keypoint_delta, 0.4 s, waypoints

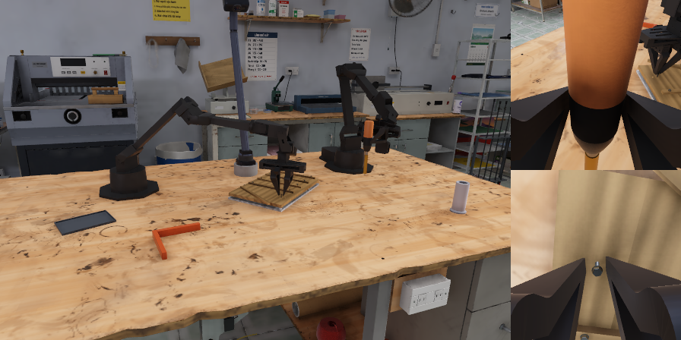R 91 426 1153, 0 100 0, -94 0 33, 13. L 393 274 1256, -62 31 -72, -76 1 65, 30. Camera 1230, 0 29 96, 100 -1 0

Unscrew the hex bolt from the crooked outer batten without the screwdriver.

R500499500484500480516500517 L500500499508501495493501508
